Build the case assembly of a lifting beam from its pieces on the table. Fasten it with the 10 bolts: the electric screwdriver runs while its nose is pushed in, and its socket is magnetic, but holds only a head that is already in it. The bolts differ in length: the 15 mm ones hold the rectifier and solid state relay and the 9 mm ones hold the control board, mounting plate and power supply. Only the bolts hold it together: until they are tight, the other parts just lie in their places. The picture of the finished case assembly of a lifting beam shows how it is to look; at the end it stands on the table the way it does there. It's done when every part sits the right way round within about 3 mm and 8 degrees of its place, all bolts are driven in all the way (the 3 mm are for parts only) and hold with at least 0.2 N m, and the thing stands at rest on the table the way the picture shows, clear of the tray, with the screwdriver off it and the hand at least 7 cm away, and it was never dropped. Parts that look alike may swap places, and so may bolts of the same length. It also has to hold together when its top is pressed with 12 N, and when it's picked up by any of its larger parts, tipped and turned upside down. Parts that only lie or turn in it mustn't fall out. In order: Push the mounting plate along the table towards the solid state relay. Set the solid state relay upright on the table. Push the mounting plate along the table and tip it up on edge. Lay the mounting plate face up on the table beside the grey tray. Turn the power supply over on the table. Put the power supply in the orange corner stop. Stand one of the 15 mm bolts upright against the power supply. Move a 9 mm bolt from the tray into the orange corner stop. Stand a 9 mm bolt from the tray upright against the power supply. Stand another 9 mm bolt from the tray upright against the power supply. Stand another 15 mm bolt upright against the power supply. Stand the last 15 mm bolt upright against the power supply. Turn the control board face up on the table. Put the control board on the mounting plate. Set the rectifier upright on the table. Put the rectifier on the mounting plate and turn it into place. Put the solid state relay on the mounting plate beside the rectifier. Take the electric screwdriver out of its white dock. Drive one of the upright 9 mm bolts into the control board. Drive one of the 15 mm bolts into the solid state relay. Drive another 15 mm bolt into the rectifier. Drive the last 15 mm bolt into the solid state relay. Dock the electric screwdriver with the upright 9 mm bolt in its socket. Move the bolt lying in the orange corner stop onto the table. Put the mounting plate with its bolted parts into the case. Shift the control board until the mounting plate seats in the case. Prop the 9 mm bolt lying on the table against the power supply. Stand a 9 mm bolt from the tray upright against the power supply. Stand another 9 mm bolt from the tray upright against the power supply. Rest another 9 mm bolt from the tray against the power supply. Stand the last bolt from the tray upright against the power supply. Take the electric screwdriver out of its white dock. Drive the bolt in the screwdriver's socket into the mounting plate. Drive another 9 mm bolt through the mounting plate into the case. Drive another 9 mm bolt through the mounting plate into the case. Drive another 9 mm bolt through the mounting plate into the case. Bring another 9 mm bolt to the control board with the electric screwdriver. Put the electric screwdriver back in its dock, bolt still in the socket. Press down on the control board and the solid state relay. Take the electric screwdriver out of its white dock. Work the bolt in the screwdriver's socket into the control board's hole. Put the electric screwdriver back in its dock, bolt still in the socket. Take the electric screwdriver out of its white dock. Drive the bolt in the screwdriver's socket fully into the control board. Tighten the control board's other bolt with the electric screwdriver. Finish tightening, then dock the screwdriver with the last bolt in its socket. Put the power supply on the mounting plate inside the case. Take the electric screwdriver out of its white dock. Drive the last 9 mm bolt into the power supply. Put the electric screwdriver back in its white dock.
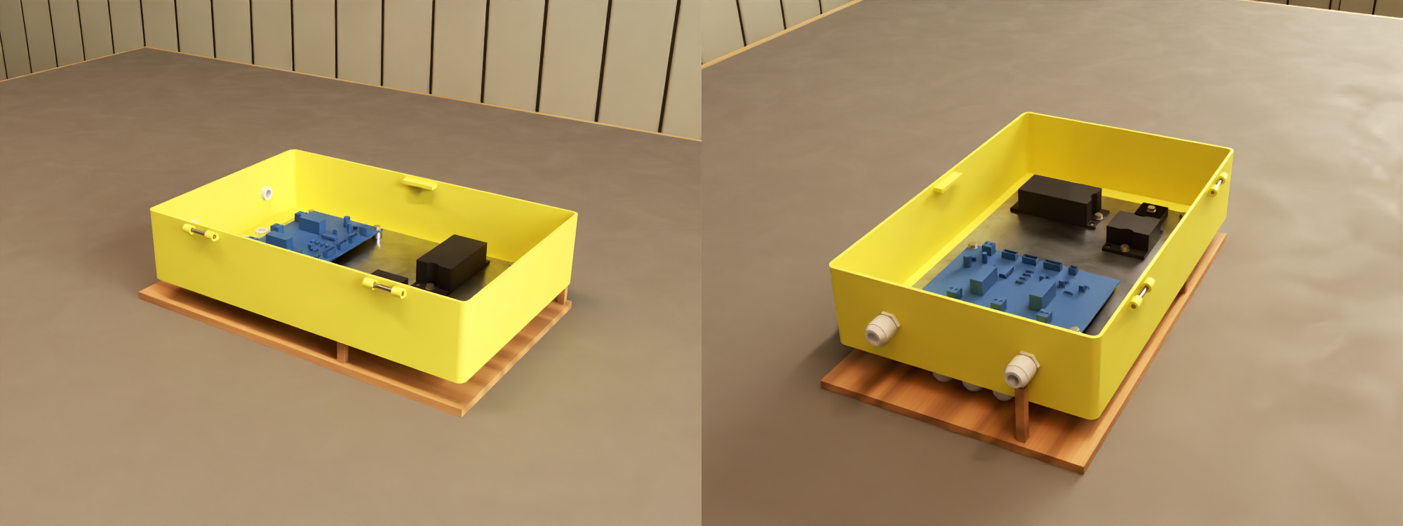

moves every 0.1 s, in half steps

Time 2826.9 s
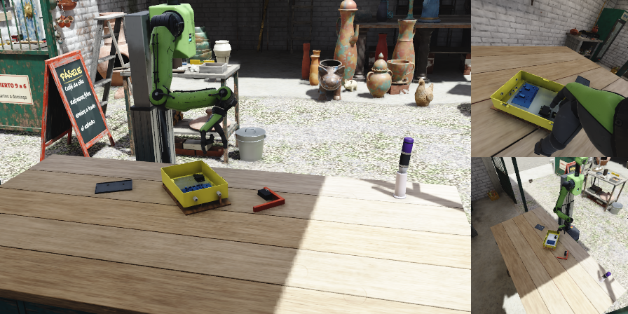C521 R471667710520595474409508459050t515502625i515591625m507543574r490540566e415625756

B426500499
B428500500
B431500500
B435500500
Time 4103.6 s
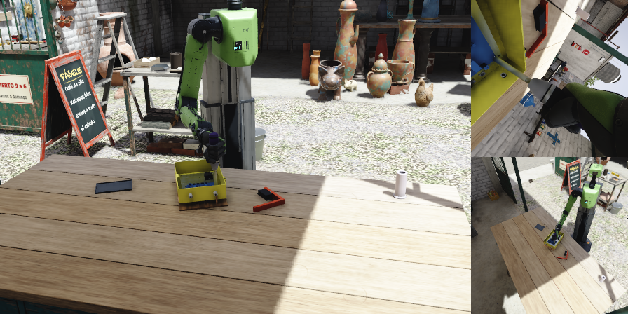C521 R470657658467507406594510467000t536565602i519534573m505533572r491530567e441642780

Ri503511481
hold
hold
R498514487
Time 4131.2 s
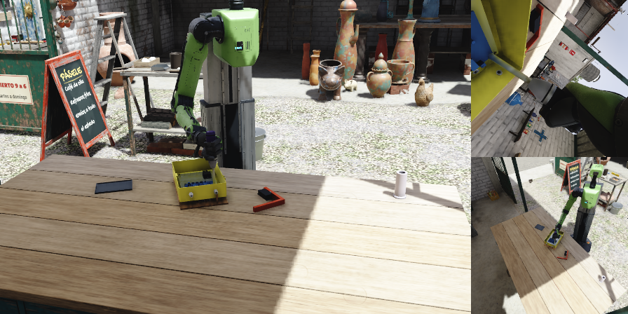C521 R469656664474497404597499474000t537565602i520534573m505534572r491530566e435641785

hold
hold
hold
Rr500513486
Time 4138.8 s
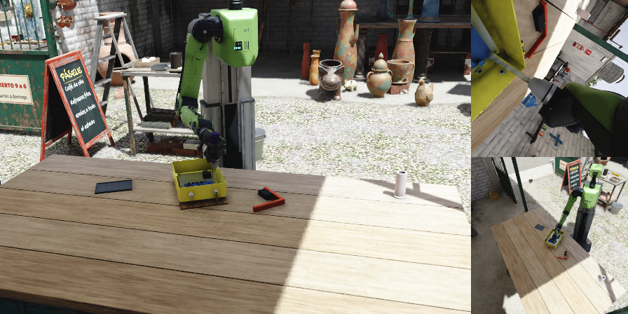C521 R471656658466509407594512467000t537565602i520534573m506533572r491530566e441642780

hold
hold
hold
hold
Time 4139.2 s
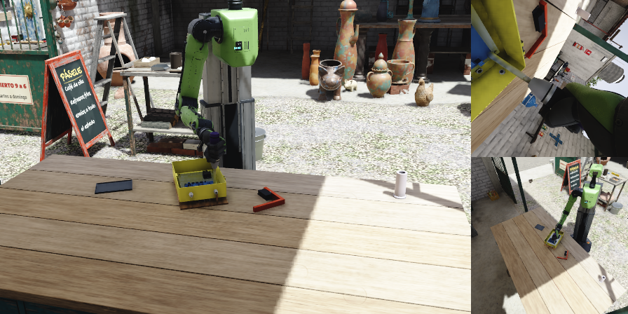C521 R471656658466509406594512467000t537565602i520534573m506533572r491530566e441642780

Rm499511484
hold
hold
Ri502511481
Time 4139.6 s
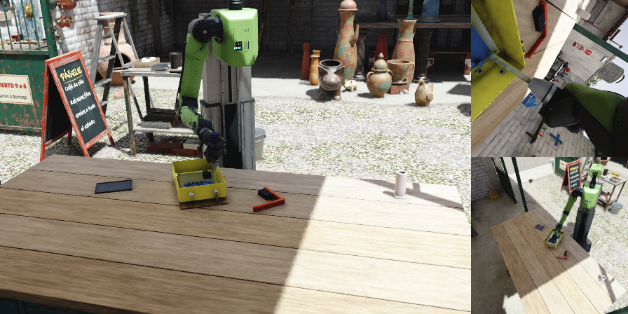C521 R471656658466509407594511467000t537565602i520534573m505533572r491530566e441642780

hold
hold
Rm500511484
hold
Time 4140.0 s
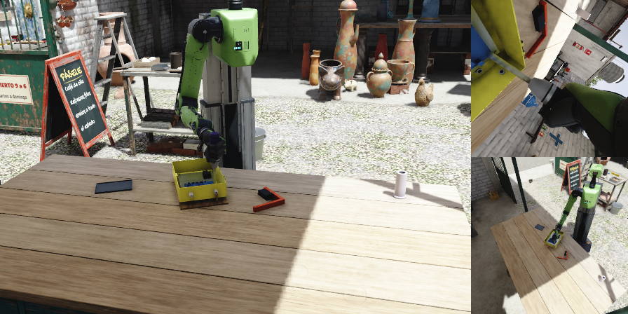C521 R471656658466509407594511467000t536565602i519534573m505533572r491530566e441642780

Rt497507496
hold
hold
hold
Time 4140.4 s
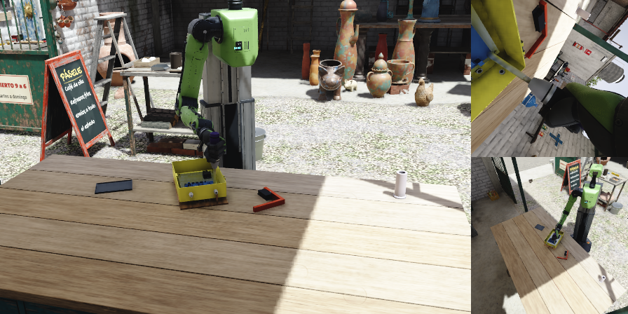C521 R471656658466509407594511467000t536565602i519534573m505533572r491530566e441642780

hold
Rm501511484
hold
hold
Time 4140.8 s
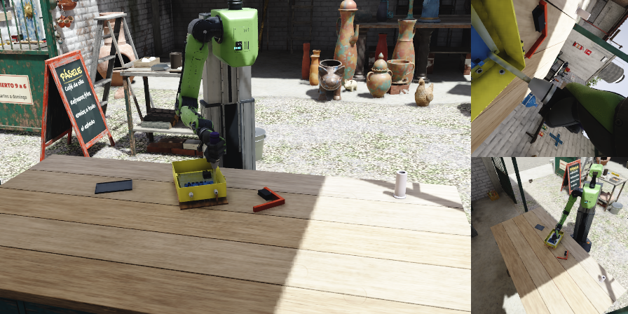C521 R471656658466509407594512467000t536565602i519534573m506533572r491530566e441642780

Rt498507496
Ri503511482
hold
hold
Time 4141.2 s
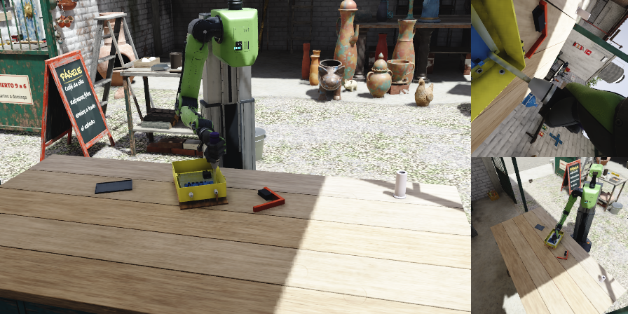C521 R471656658466509406594512467000t537565602i520534573m506533572r491530566e441642780

Rm500511484
hold
hold
hold
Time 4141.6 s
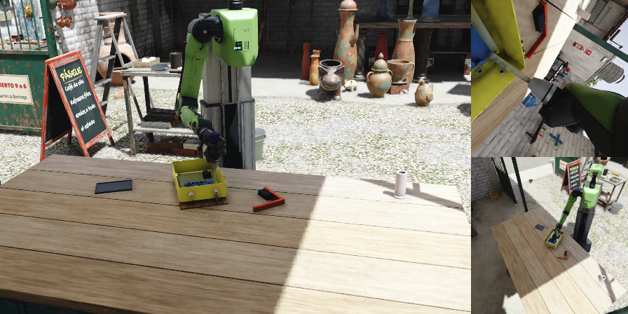C521 R471656658466509406594512467000t537565602i520534573m506534572r491530566e441642780

Rr498514488
hold
hold
hold
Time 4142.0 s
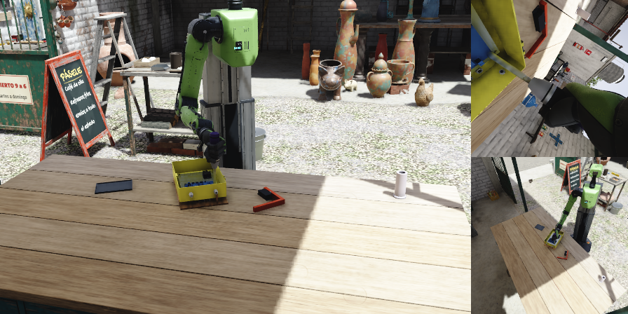C521 R471656658466509407594512467000t537565602i520534573m506533572r491530566e441642780

hold
hold
Rm499511484
Rt497506496
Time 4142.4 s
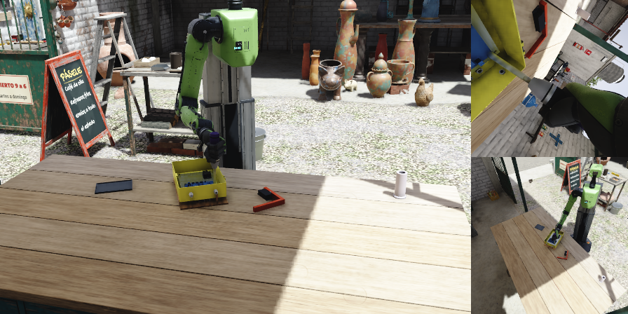C521 R471656658466509407594512467000t537565602i520534573m505533572r491530566e441642780

hold
hold
Rm500511484
hold
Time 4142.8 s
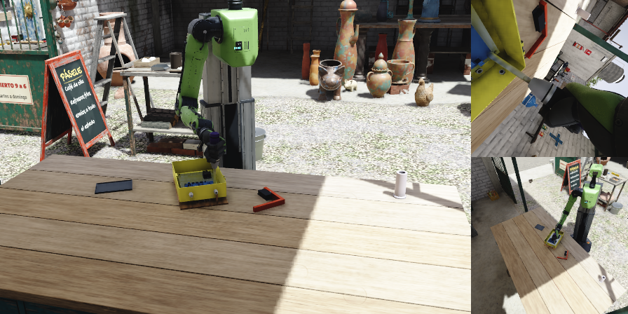C521 R471656658466509407594512467000t537565601i520534573m505533572r491530566e441642780

hold
hold
Rr499514489
Rt497506497i503510481
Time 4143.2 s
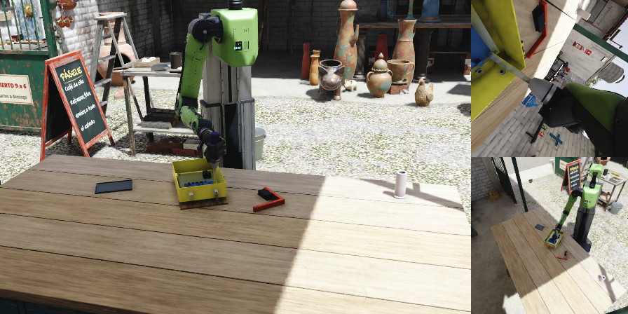C521 R471656658466509407594512467000t537566601i520534573m505533572r491530566e441642780

hold
hold
hold
hold
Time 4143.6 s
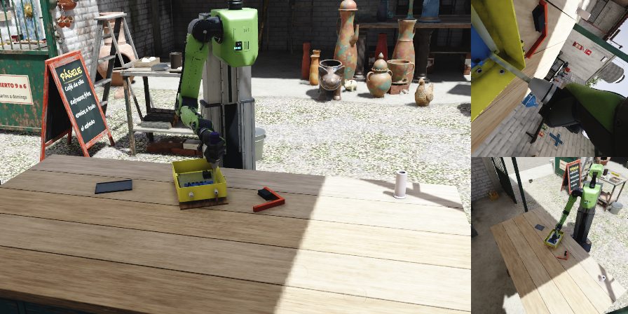C521 R471656658466509407594512467000t537565602i520534573m505533572r491530566e441642780

Rm501511484r499514488
hold
hold
hold
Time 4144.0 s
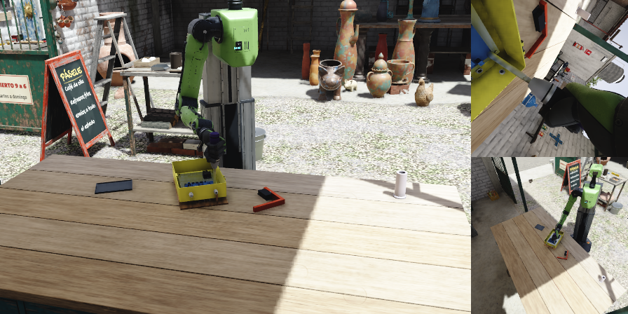C521 R471656658466509407594512467000t537565602i520534573m506533572r491530566e441642780

Rm500511484
hold
hold
Ri502511481
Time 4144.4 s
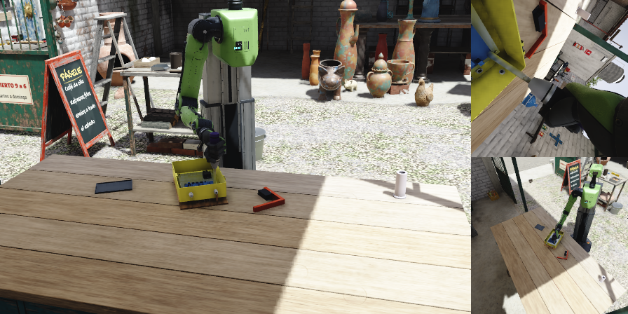C521 R471656658466509407594512467000t537565602i520534573m506533572r491530566e441642780

hold
hold
hold
hold
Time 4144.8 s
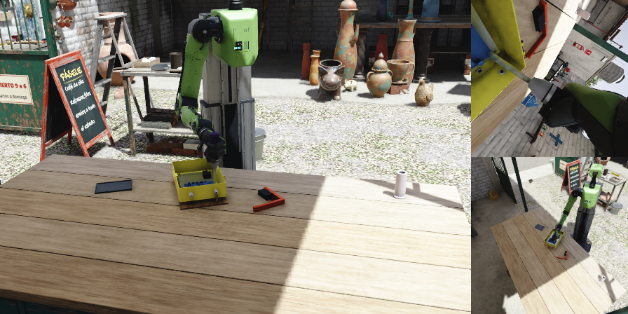C521 R471656658466509407594512467000t537565602i519534573m506533572r491530566e441642780

hold
hold
hold
hold
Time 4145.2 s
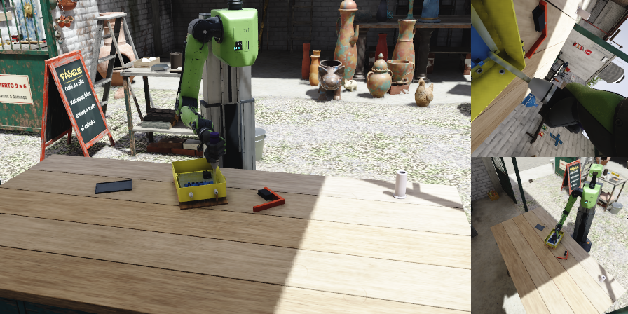C521 R471656658466509407594512467000t537565602i519534573m506533572r491530566e441642780

hold
Rm499511484
hold
hold
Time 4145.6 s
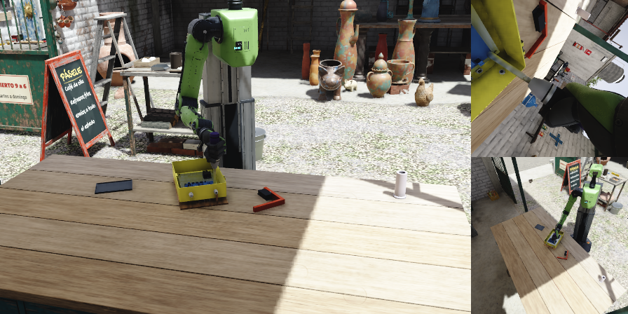C521 R471656658466509407594512467000t537565602i519534573m505533572r491530566e441642780

hold
hold
Rm500511484
hold
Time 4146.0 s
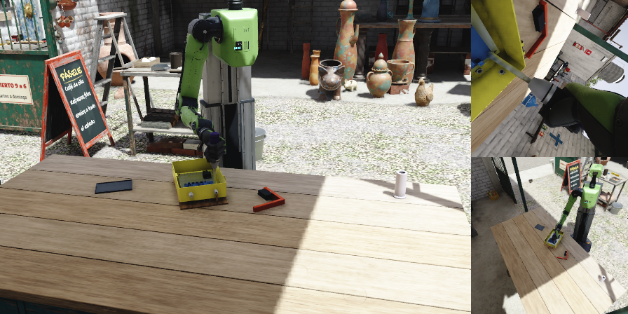C521 R471656658466509407594512467000t537565602i519534573m505533572r491530566e441642779

Rr498514489
hold
hold
Rt497506497
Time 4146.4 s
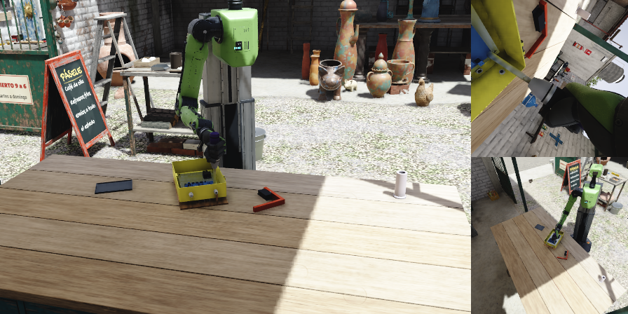C521 R471656658466509407594511467000t537565602i519534573m505534572r491530566e441642779

Ri503510481
Rm501511484
hold
hold
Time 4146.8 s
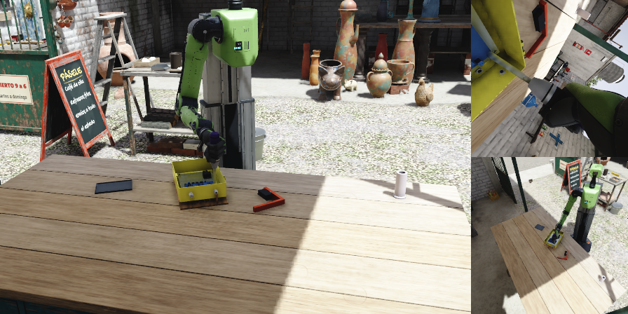C521 R471656658466509407594512467000t537565602i519534573m506534572r491530566e441642779

hold
Rr499514488
Rt497506496
hold
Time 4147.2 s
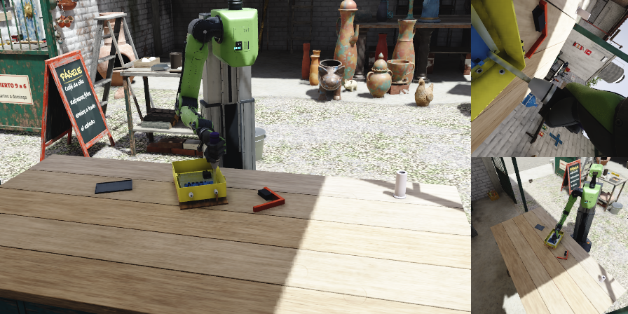C521 R471656658466509407594512467000t537565602i519534573m506534572r491530566e441642779

hold
Rm500511483
hold
hold
